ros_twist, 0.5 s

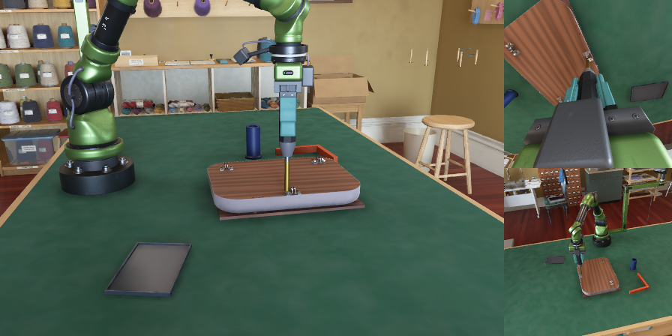R 403 -248 174, 0 0 -100, -25 -97 0, 32. Camera 200 -1078 375, 15 94 -32, 99 -16 -1

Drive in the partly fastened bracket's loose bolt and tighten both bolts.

twist: {linear: {x: -0.003, y: 0.000, z: -0.007}, angular: {x: 0.00, y: 0.00, z: 0.00}}
gripper: {position: 0.001}
